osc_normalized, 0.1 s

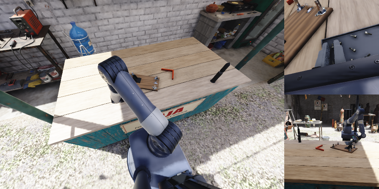R 456 4 782, 16 -88 -45, -98 -17 0, 13. Base. Camera 9 132 1469, 54 -18 -82, -31 -95 0

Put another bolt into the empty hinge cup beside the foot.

[-0.001, -0.003, -0.010, 0.000, 0.000, 0.000, 0.76, 0.000, 0.000, 0.000]
